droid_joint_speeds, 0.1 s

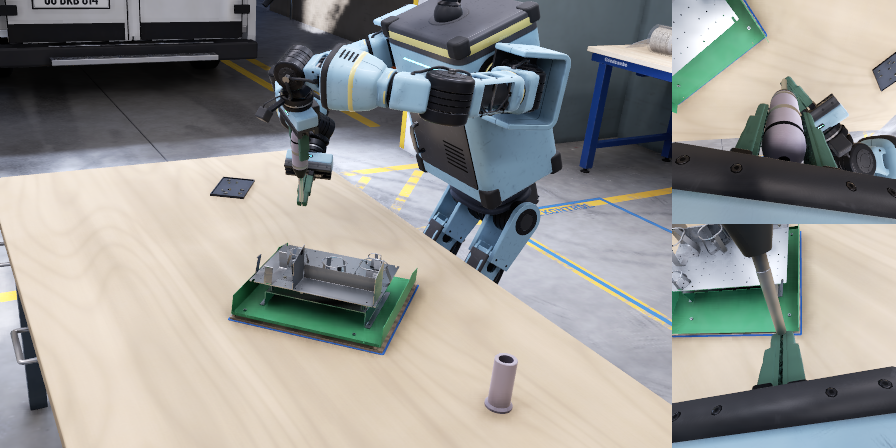R joints 92 25 -93 107 -143 45 43, 495 64 890, 43 61 -66, 83 -56 2, 1. L joints 117 30 -89 77 115 -90 47, 535 121 1036, -22 -30 -93, 1 -95 30, 36. Torso joints 444. Base. Camera 1231 1580 1546, -44 -81 -39, -89 46 6

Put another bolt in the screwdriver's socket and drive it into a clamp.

[0.00, 0.00, 0.00, 0.00, 0.00, 0.00, 0.00, 1.00, 0.00, 0.00, 0.00, 0.00, 0.00, 0.00, 0.00, 1.00, 0.000, 0.000, 0.000, 0.00]
